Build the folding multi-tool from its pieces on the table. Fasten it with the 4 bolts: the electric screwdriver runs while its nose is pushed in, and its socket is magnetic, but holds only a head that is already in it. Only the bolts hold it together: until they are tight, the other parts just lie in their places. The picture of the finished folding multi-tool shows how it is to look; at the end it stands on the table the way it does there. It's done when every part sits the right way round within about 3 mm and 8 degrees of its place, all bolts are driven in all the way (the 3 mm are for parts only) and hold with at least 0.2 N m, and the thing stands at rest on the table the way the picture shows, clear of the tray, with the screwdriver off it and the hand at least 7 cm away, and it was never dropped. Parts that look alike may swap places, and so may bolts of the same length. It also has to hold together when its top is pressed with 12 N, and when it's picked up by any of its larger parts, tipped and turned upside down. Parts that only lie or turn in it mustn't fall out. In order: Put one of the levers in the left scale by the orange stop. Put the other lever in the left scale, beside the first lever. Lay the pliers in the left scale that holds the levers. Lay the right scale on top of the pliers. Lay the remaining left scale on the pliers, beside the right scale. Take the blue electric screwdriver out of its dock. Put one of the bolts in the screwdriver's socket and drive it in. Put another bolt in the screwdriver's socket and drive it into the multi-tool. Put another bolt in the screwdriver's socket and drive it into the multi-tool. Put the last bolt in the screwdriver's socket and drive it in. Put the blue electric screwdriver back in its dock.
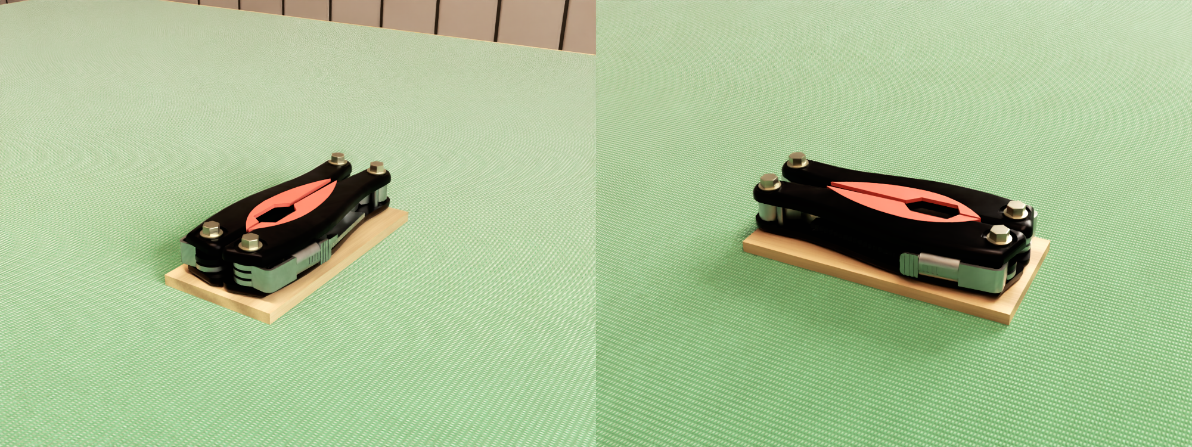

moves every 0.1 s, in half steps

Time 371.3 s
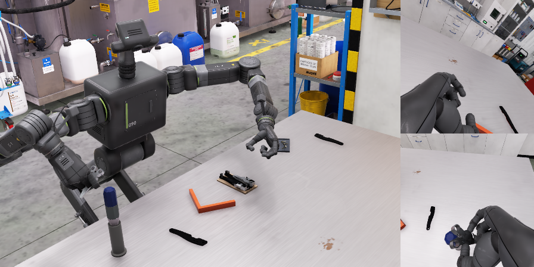C526 R418678539527580554557532424013t517527606i518565608m506545563r490543556l478542551e341671577 L537710619433535435428489569022t517478606i517428607m506456574r490460566l479461559e543677744

R587448551522510491500 L447502441473498531500
R588460553523510493500 L448508443474496528500
R590468554522510491500e540486481 L451502444476496525500
R591476556522512491500 L454500451483498519500
R591476560522512491500 L460500459488498512500
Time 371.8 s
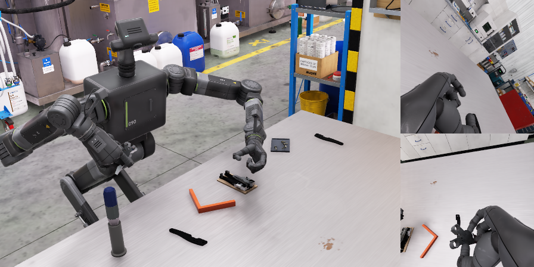C526 R442668553537566565553543427012t517527606i518565608m506545563r490543556l478542551e351667572 L524710604429505430430487570022t517478606i517428607m506456574r490460566l479461559e541699733

R591486560522510491500 L468500471495498507500
R593496560522510491500e540494485 L480500481497500504500e506504475
R594508561522510491500t500503499 L489498490
R591514560522512491500
R592518562522512491500
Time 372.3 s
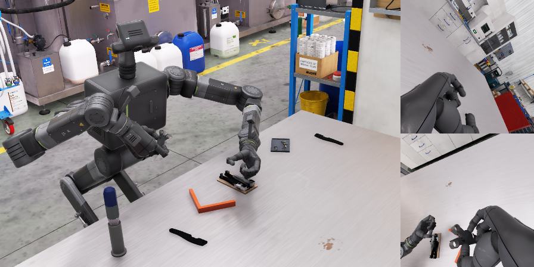C526 R466668568548549573550554432012t517527607i518565608m506545563r490543556l478542551e362666568 L520710598429501429430487570022t517478606i517428607m506456574r490460566l479461559e541702727

R589528561522512491500
R591538560522510491500e548510488
R589546555522510491500
R585552552522512491500
R581560548521512492500
